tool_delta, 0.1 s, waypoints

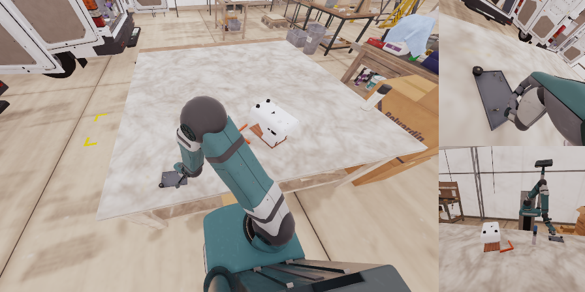R -214 761 353, -8 99 -7, -67 0 74, 0, tips 18 41 105, 19 53 106, 7 45 63. Base. Camera 800, 0 80 59, 100 0 0

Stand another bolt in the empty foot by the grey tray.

R499501498500498497500t500503498i500498499m500500500 B500500499
